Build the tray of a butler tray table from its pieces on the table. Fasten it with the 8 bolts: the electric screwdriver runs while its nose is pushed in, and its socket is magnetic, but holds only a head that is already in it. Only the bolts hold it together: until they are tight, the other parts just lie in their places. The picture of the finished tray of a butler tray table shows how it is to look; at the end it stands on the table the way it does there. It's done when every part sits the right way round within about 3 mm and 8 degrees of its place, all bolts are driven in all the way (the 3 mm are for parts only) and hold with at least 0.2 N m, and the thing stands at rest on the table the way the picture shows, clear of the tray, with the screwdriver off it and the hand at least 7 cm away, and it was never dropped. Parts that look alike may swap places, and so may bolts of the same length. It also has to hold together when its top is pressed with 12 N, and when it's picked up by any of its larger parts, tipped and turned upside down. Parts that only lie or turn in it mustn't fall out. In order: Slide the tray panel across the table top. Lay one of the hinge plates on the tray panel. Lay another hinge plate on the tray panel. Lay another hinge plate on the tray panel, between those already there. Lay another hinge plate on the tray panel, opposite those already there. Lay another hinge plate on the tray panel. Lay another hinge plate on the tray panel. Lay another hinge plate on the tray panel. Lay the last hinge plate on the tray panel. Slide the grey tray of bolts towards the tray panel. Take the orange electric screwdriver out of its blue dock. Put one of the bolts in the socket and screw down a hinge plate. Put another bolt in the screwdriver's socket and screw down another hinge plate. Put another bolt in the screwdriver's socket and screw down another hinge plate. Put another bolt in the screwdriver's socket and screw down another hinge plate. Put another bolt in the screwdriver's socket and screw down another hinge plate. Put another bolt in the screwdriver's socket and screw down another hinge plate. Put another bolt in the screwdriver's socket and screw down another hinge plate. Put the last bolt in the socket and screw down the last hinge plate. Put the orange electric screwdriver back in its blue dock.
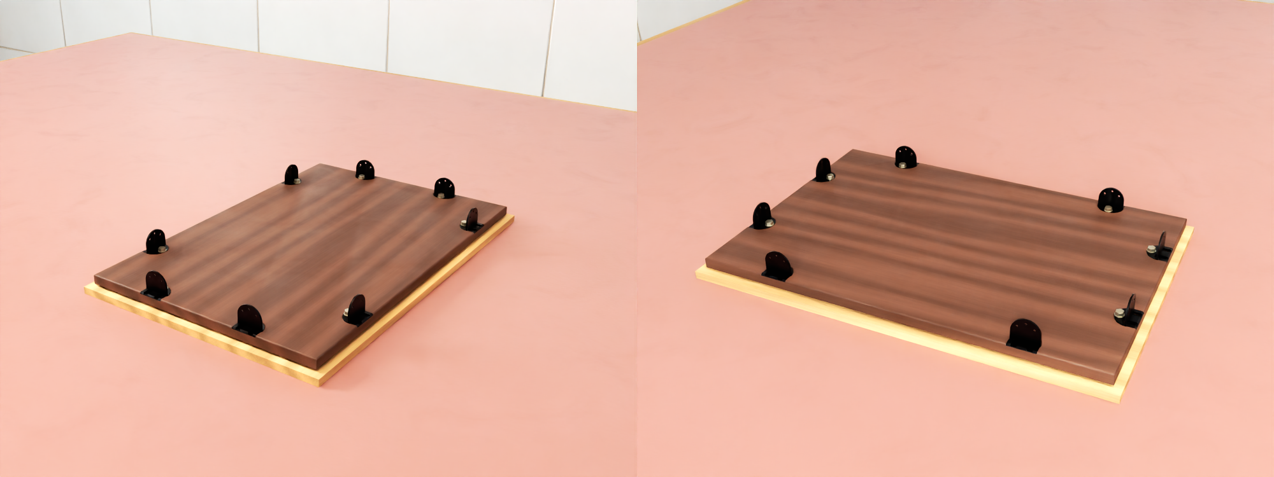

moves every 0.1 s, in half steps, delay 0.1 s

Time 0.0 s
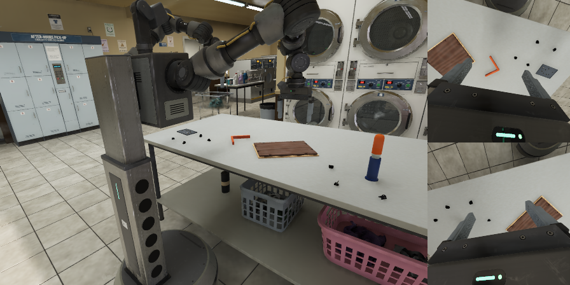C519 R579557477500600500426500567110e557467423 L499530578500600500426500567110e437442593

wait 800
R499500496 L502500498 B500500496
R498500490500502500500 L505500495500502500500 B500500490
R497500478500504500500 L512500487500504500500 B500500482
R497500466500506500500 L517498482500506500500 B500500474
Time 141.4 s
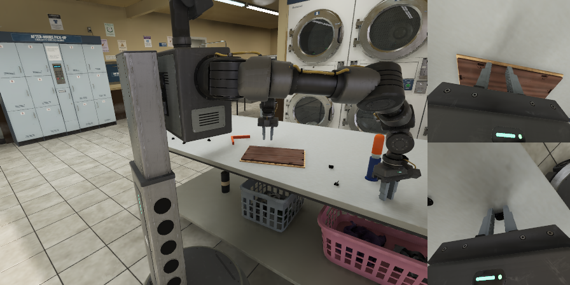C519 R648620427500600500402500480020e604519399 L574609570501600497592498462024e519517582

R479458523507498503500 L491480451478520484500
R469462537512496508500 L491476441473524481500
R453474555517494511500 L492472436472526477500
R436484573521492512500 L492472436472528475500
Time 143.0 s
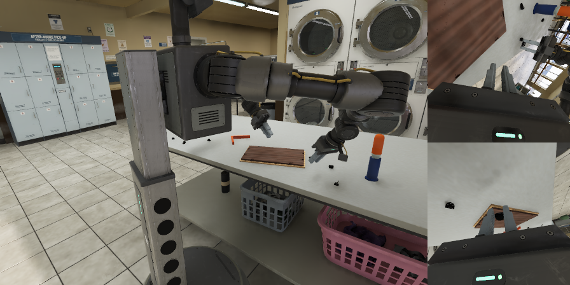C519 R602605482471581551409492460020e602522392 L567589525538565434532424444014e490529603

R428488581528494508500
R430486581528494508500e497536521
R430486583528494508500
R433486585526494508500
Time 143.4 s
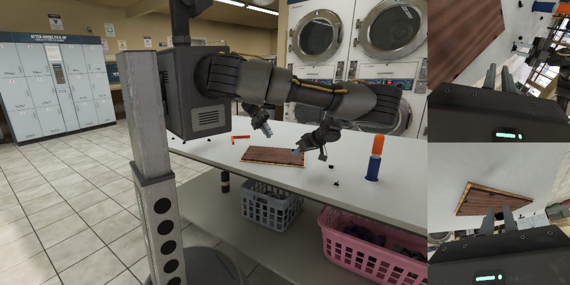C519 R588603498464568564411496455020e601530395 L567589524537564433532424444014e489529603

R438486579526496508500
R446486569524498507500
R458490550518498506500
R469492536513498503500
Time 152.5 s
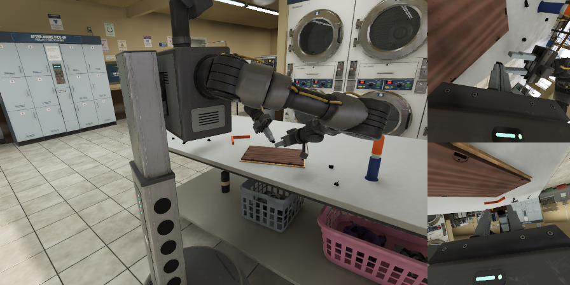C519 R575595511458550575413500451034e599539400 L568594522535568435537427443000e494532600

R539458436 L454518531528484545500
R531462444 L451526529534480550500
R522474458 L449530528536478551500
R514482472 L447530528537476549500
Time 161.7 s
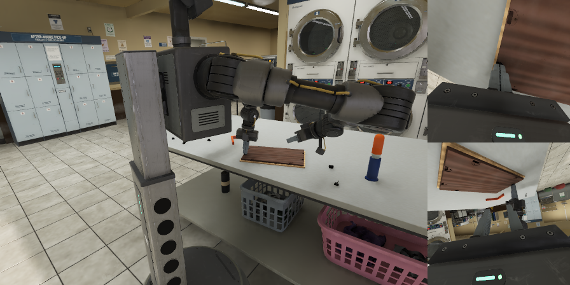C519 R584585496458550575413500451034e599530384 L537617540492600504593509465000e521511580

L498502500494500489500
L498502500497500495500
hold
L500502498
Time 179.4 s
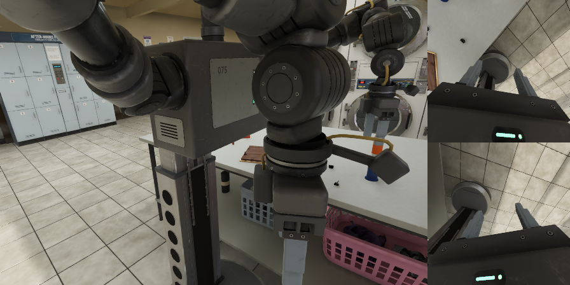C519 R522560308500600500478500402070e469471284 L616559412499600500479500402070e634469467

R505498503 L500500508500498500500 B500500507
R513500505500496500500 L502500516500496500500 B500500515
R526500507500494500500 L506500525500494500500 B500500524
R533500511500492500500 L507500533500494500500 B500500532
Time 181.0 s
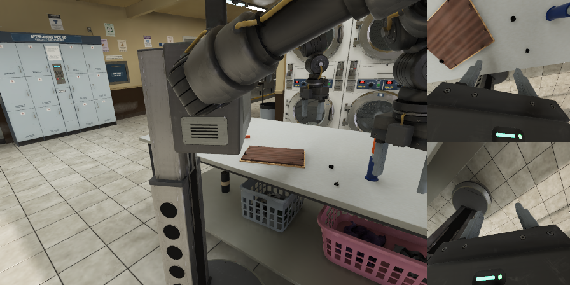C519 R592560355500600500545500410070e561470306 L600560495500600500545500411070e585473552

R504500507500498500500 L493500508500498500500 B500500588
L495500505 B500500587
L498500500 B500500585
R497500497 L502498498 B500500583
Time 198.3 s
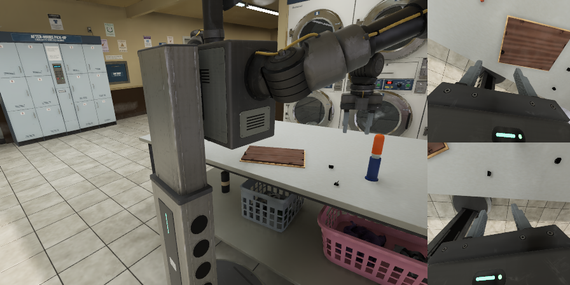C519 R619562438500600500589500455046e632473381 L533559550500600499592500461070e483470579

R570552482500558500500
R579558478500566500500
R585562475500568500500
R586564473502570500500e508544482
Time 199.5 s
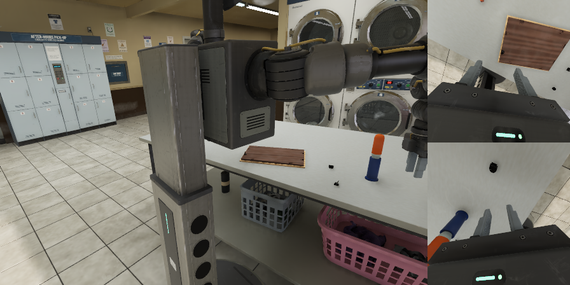C519 R667598424499600500476500403034e638501378 L534559550500600499592500461070e483470579

R574552482502560498500
R564546484500552498500
R547532490500536498500
R531520493500524498500
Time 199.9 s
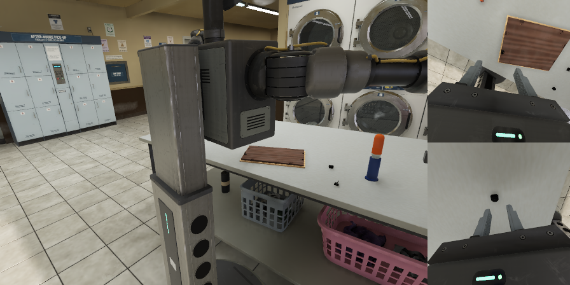C519 R682609420500600500438500422034e639511386 L534559550500600499592500461070e483470579

R516508497
R504502499500504500500
hold
hold
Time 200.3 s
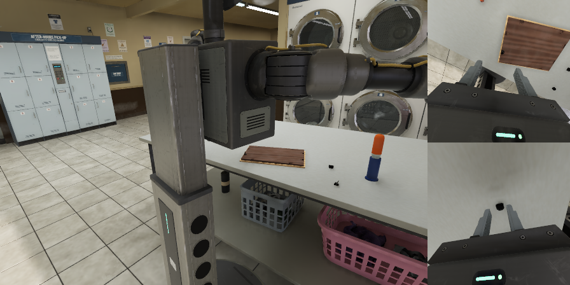C519 R687612419500600500430500429034e639515390 L534559550500600499592500461070e483470579

R500500502
hold
hold
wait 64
R500506498
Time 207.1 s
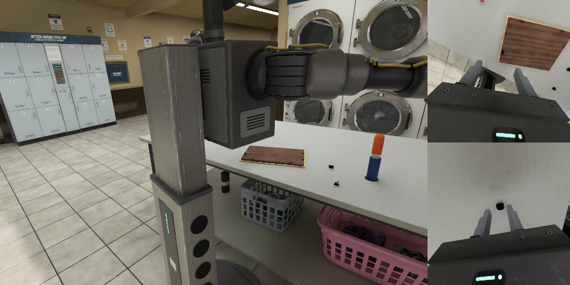C519 R687612419500600500430500429034e639515390 L534559550500600499592500461070e483470579

R500512498
R500524498
R500534498500498500500
R500540498
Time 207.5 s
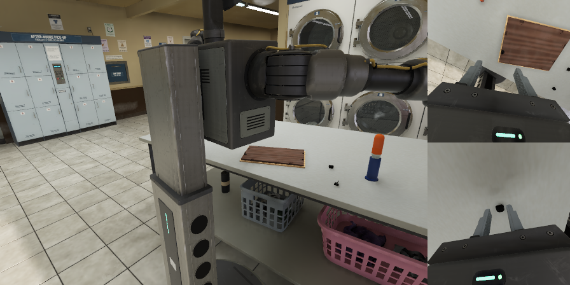C519 R687615418500600500429500429034e639517391 L533559550500600499592500461070e483470579

R500538498
R500528498
R502516498
hold
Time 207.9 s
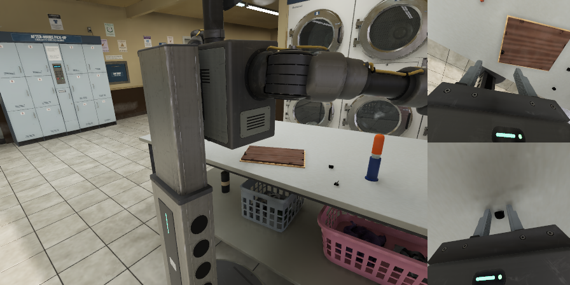C519 R687622418500600500430500428034e638522393 L534559550500600499592500461070e483470579

hold
R500498500500500500466
hold
hold
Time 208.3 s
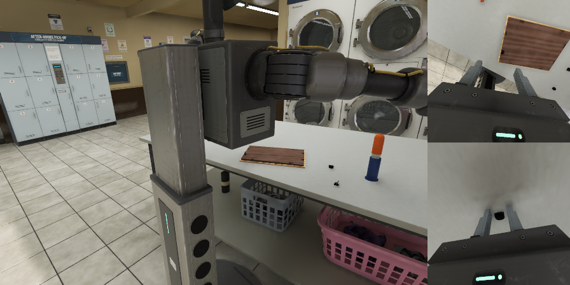C519 R687622418500600500430500428025e638523393 L534559550500600499592500461070e483470579

hold
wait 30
R500492500
R500482498
R498464498500498500500
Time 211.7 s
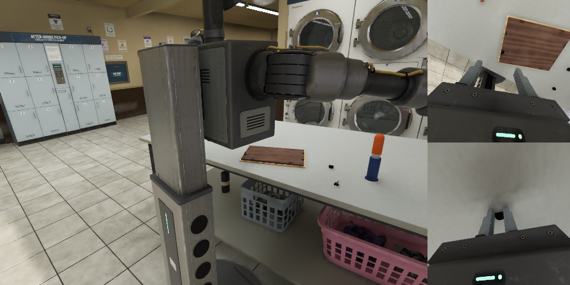C519 R687622418500600500430500428020e638522393 L534559550500600499592500461070e483470579

R494452499500496500500e505454474
R483438506500486500500
R467434509500474500500
R448432516500458500500
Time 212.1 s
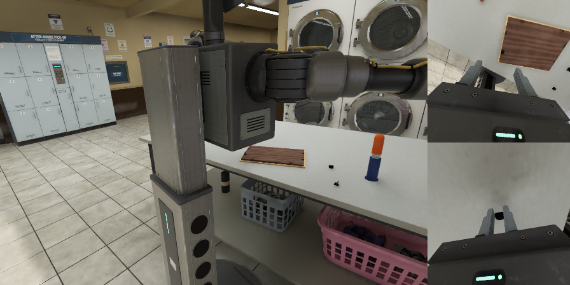C519 R685613418500600500433500426020e639514388 L533560550500600499592500461070e483470579

R431442519500448502500
R423446523500440502500
R419446524500436502500
R419444524500434500500
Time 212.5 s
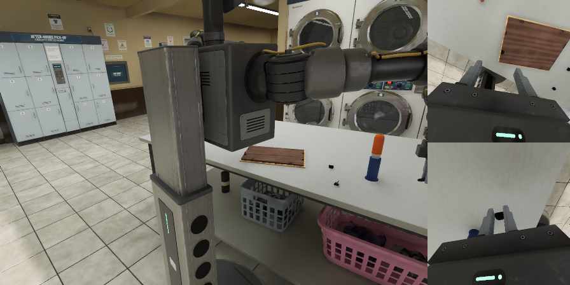C519 R673600422500600501462501408020e638503379 L534559550500600499592500461070e483470579

R417438524500434502500
R419440522500436502500
R416442521498434502500
R418444518498434500500e494454499
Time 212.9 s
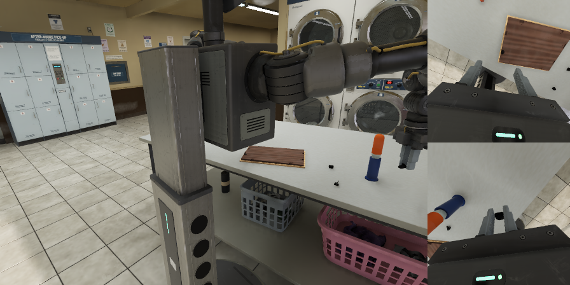C519 R655587427500600501512501401020e636492374 L533559550500600499592500461070e483470579

R419442522500434502500
R419442524500434502500
R418446526498434502500
R417442524498436500500
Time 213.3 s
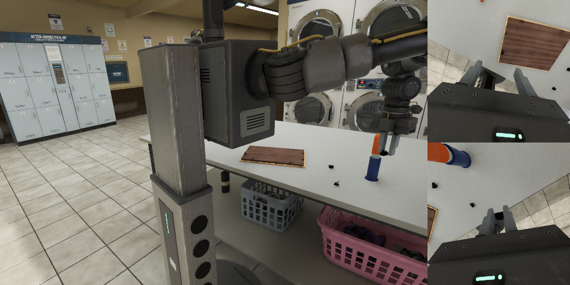C519 R640577431500600501550501413020e635485374 L534560550500600499592500461070e484470579

R417440522498436502500e487450523
R425442521500442502500
R435450521500448502500
R452464517500462502500
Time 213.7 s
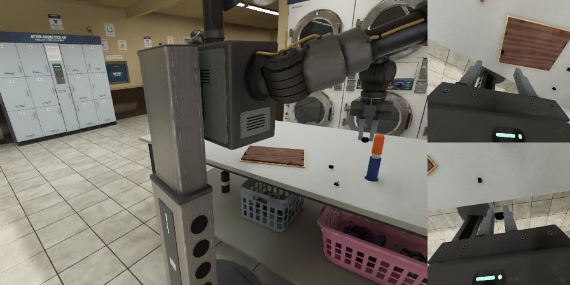C519 R624565435500600500582500443020e633476378 L533560550500600499592500461070e483470579

R470478513498474502500
R487488507
R497496503500496500500
hold
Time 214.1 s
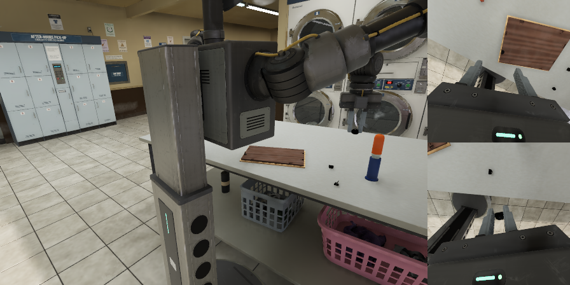C519 R617560438500600500592500460020e631472381 L534559550500600499592500461070e483470579

hold
hold
hold
B500500501
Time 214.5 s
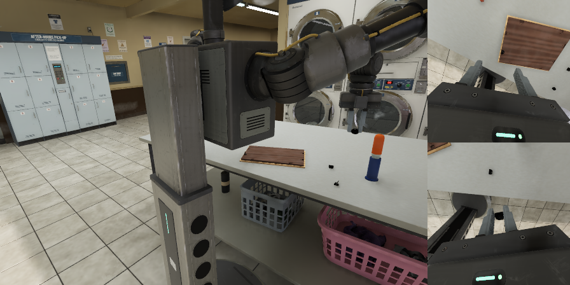C519 R617560438500600500592500460020e631472381 L534559550500600499592500461070e483470579

R498500502 L496500501 B500500504
R498498509500498500500 L490500502500498500500 B500500510
R498498519500496500500 L483500506500496500500 B500500518
R497498525500494500500 L475500510500494500500 B500500524
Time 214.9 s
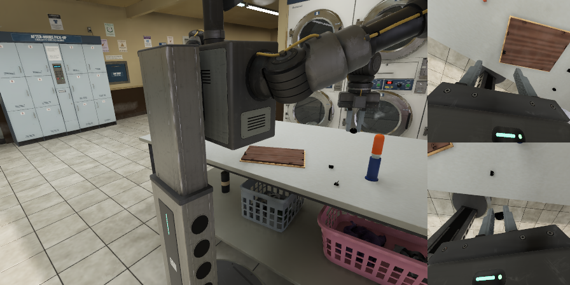C519 R617560441500600500593500463020e632472384 L530559551500600499593500463070e481470579

R496500529500494500500 L472500510500494500500 B500500530
R494500528500494500500 L473500508500494500500 B500500536
R493500526500494500500 L475500506500494500500 B500500542
R493500524500494500500 L474500504500494500500 B500500547
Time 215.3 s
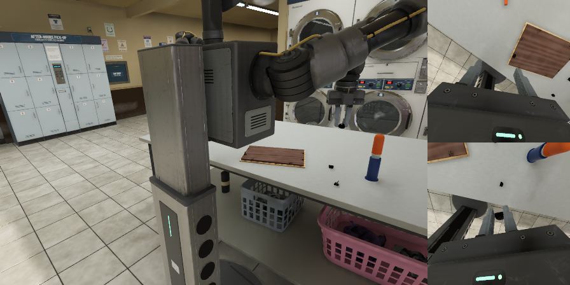C519 R615560458499600500597500476020e635471401 L514559556500600499597500476070e463471578

R493500524500494500500 L474500504500494500500 B500500552
R493498522500494500500 L476500501500494500500 B500500557
R493498522e493490522 L476500501 B500500562
R490500521502496500500 L477500499500496500500 B500500567
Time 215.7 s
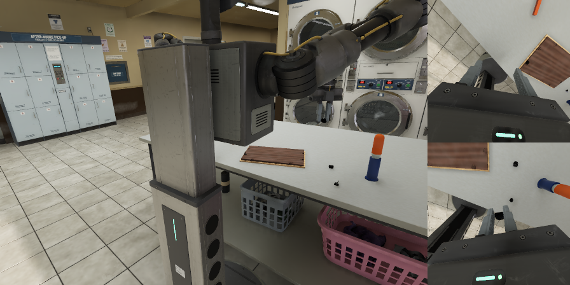C519 R607560481499600500600501495020e637471427 L489559558500600499600500496070e436472572

R490500519502494498500 L479500498500496500500 B500500571
R491500514 L481500498500496500500 B500500574
R491498514500496500500 L483498498500496500500 B500500578
R490498512 L485500495500496500500 B500500580
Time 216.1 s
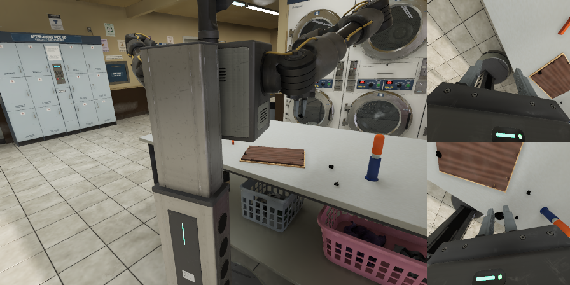C519 R592560508500600500598500519020e632470461 L459559554500600499598500519070e404473557

R490500508500496500500 L487500495500496500500 B500500582
R492500508 L489500494 B500500585
R491500506500498500500 L489498494500498500500 B500500586
R493498506500498500500 L490498494500498500500 B500500588
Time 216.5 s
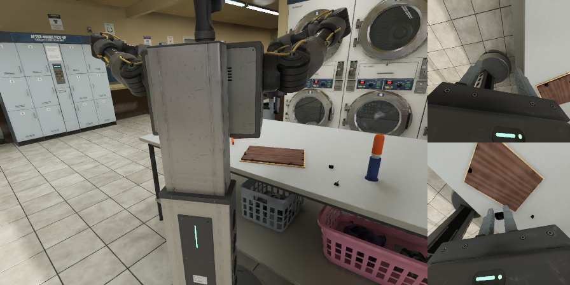C519 R568560531500600500590500544020e619470496 L428560541501600499590500544070e374473531

R495500503 L493498495 B500500590
R496498501500498500500 L497500497500498500500 B500500588
R498500500 L499500496 B500500589
L502500498 B500500588
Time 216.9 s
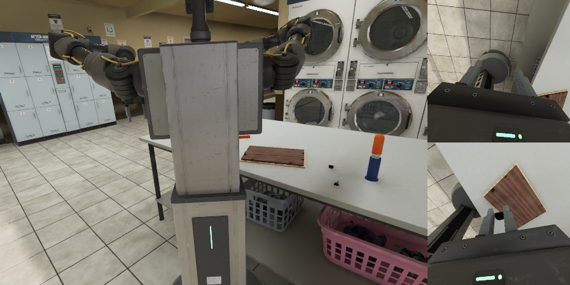C519 R539560548500600499575500566020e597470527 L401559520501600499574500567070e352474496

B500500588
R502498498 L502500502 B500500585
R505498497500502500500 L503500503500502500500 B500500583
R510500498 L506498507 B500500581
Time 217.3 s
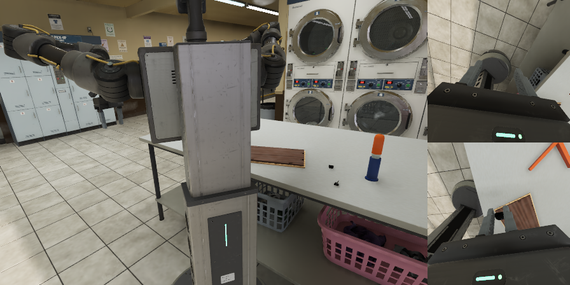C519 R508560556500600499556500583020e569470550 L382560495501600500555500583070e340474459

R512500497500502500500 L506498509500502500500 B500500577
R514500499500502500500 L506498511500502500500 B500500574
R516500500500504500500 L507500513500504500500 B500500570
R516500500500504500500 L505500513 B500500566
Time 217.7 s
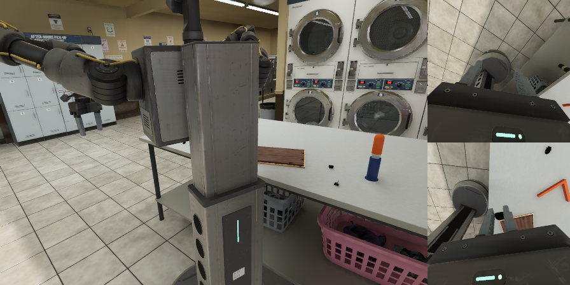C519 R482560557500600499537500593020e542470565 L371559471501600500537500593070e338474426

R516500500500504500500 L505500515500504500500 B500500561
R519500502500504500500 L506500517500504500500 B500500558
R519500504500504500500 L506500519500504500500 B500500552
R522500505500504500500 L504498520500504502500 B500500547
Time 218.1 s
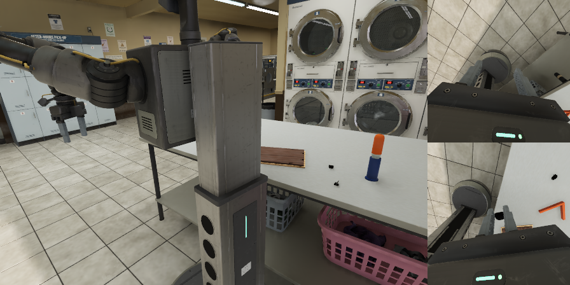C519 R463560554500600500523500597020e520470573 L367560453501600500523500597070e341473402

R524500505500506500500 L505498521500506502500e506488525 B500500540
R526500507500506500500 L504500526500506500500 B500500535
R526500507500506500500 L504500526500506500500 B500500529
R525498509500506500500 L504498526500506500500 B500500522
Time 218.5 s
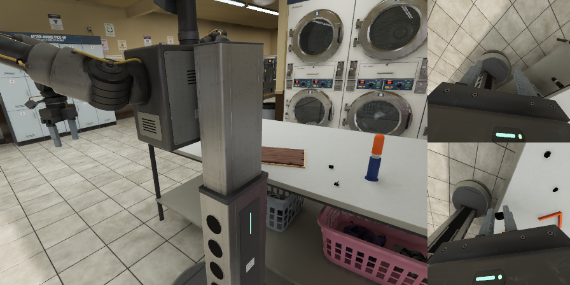C519 R454560552500600500516500599020e507471576 L365560443501600500515500599070e346471389

R525500509500506500500 L504500526500506500500 B500500516
R526500508500506500500 L504500528500506500500 B500500510
R526500508500506500500 L504500528500506500500
R524500507500506500500 L504498526500506500500
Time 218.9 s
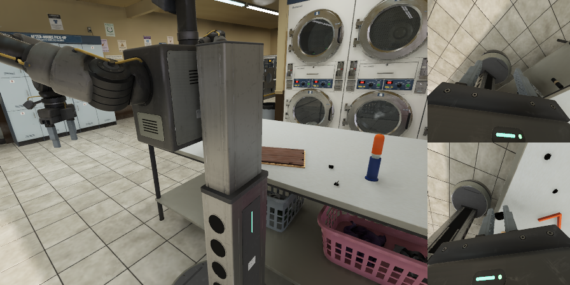C519 R454560552500600500516500599020e505471578 L365560443501600500515500599070e349471387

R520500506 L502498520500504500500
R513500503500502500500 L501500514
R506500501e508494498 L501500506500502500500
hold
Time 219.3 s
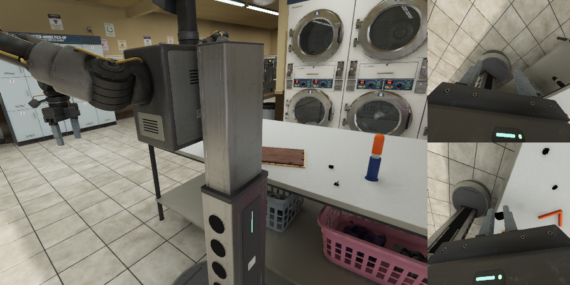C519 R457560553500600500518500598020e509472579 L366559447501600500518500598070e349470391

L500500498
hold
hold
hold
hold
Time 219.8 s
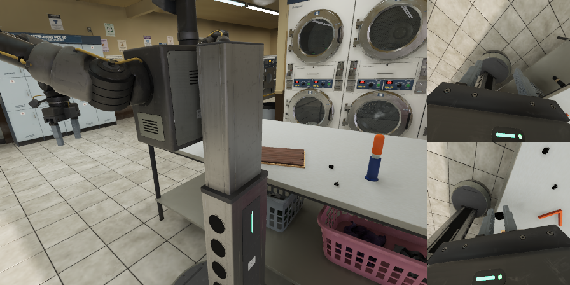C519 R457560553500600500518500598020e509471579 L366559447501600500519500598070e349470391

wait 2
B501500500
B510500500
B524500500
B540500500
B550500500
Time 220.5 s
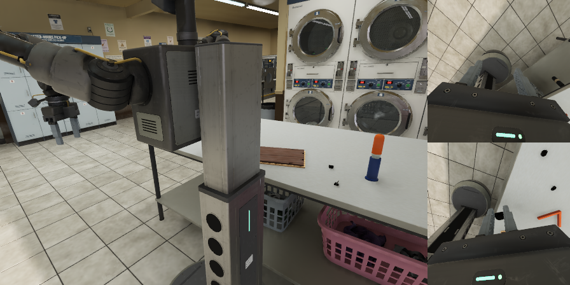C519 R455559555500600500518500598020e506471582 L364559448500600500519500598070e345470394

B557500500
B557500499
L502498500 B550500499
B539500500
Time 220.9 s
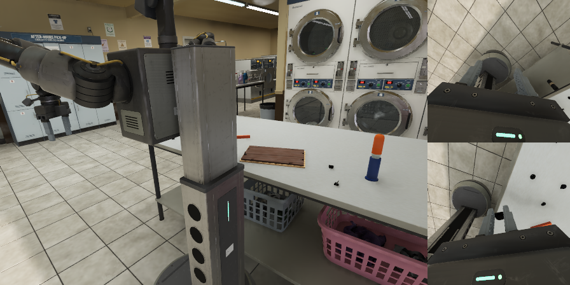C519 R437560571500600499518500598020e489471596 L345560465501600500519500598070e328470409

B524500500
hold
hold
hold
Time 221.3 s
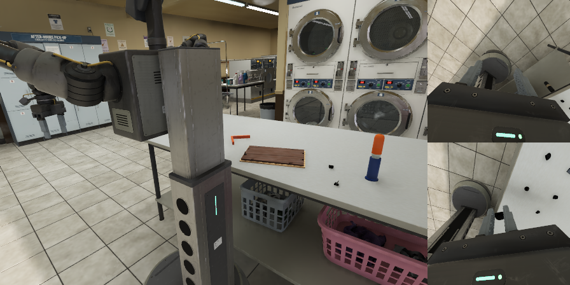C519 R428560578501600499518500598020e480471604 L336560472501600499519500598070e320470417

hold
hold
hold
hold
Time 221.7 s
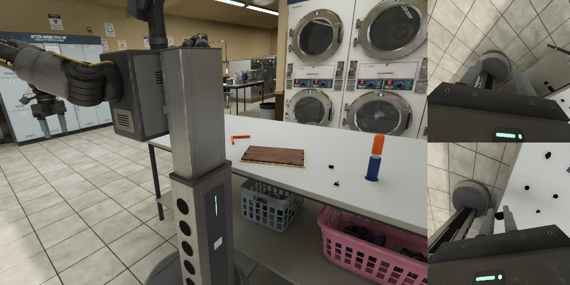C519 R429560577500600500518500598020e481471603 L337559472501600500519500598070e320470416

hold
hold
hold
hold
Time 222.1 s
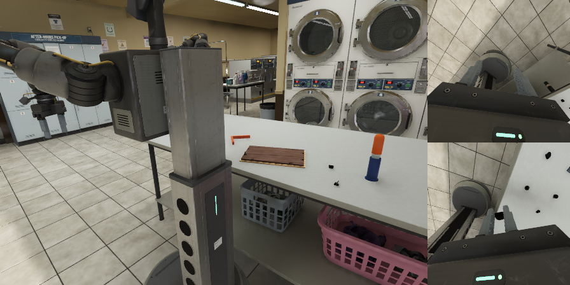C519 R429560577500600500518500598020e481471603 L337559471501600500519500598070e320470416

hold
B500500498
R506500501 L501500504 B500500494
R511500504500502500500 L503500512500502500500 B500500488
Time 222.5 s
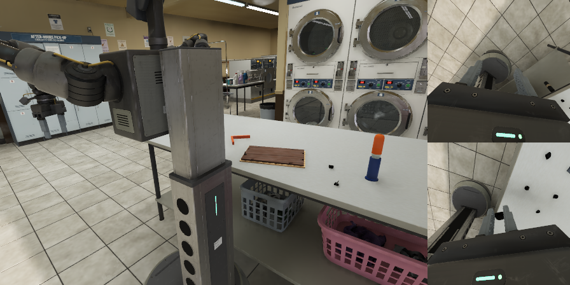C519 R429560578500600500519500598020e481471603 L337559472501600500519500598070e320470416

R520500506500504500500 L504500520500504500500 B500500481
R524500507500506500500 L506498525500506500500 B500500475
R528500506500506500500 L506498527500506500500 B500500469
R528500504500506500500 L506498525500506500500 B500500464
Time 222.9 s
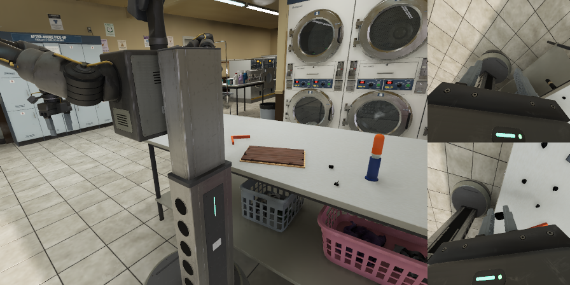C519 R438560580500600500526500597020e492472603 L339559481501600500526500597070e318470427

R526500505500506500500 L507500523500506500500 B500500458
R525500503500506500500 L507500523500506500500 B500500452
R525500503500506500500 L510500525500506500500 B500500448
R525500501500506500500 L509498523500506500500 B500500443
